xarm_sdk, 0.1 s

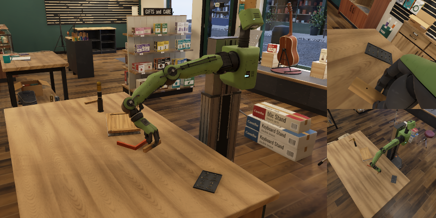R 220 -684 109, 5 11 -99, 90 42 9, 11, tips 15 33 124, 24 60 125, 6 59 126, -10 43 56. Base. Camera 1357 -1223 750, -83 44 -34, 46 89 1
arm.set_servo_cartesian([220.0, -683.7, 108.6, 174.7, -4.6, 115.4])
arm.set_gripper_position(100)
arm.move_thumb(14.8, 33.4, 124.5)
arm.move_index(23.6, 60.1, 125.0)
arm.move_middle(5.8, 59.4, 125.7)
arm.move_ring(-10.3, 43.0, 55.7)
base.move(0.0, 0.0, 0.0)

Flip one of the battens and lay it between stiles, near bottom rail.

arm.set_servo_cartesian([188.8, -694.9, 108.4, 174.8, -4.7, 112.5])
arm.set_gripper_position(0)
arm.move_thumb(15.4, 45.5, 121.1)
arm.move_index(22.7, 55.3, 123.3)
arm.move_middle(5.9, 51.6, 122.6)
arm.move_ring(-10.3, 42.8, 56.2)
base.move(0.5, 0.0, -3.8)
